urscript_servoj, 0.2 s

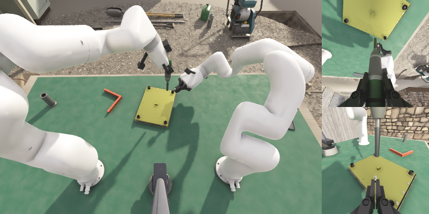R joints -24 47 32 102 40 81 -138, 489 -111 96, -50 81 -30, 85 52 0, 2. L joints 9 -3 28 116 26 49 123, 452 -43 299, 9 -46 -89, 98 18 0, 29. Camera -90 -1 795, 55 -1 -84, -2 -100 0
servoj([-0.4255, 0.8121, 0.5507, 1.7782, 0.6912, 1.4106, -2.4089]) # right
rq_move(249) # right
servoj([0.1580, -0.0560, 0.4899, 2.0280, 0.4622, 0.8479, 2.1526]) # left
rq_move(171) # left

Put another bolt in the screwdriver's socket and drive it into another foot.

servoj([-0.4074, 0.8212, 0.5790, 1.8151, 0.7323, 1.3767, -2.4162]) # right
rq_move(255) # right
servoj([0.1577, -0.0567, 0.4893, 2.0263, 0.4628, 0.8508, 2.1522]) # left
rq_move(254) # left
